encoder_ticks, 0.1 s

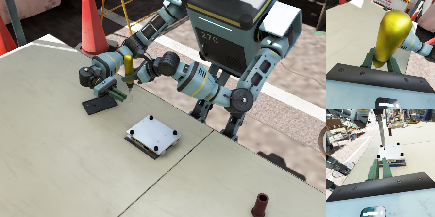R joints 63 25 -18 57 -68 98 -94, 549 -191 112, -14 98 -14, 99 15 5, 11. L joints 82 6 -49 92 -121 62 -7, 559 -135 264, 30 -81 -51, -94 -35 0, 35. Torso joints 419. Base. Camera 1340 746 1136, -56 -49 -67, -66 75 0
2768,2327,1840,2692,1273,3158,983,11,2984,2115,1487,3093,670,2757,1968,35,419,0,0,2048

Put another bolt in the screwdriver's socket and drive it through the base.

2769,2378,1824,2773,1176,3156,939,11,2962,2152,1500,3072,712,2733,1898,25,419,0,0,2048
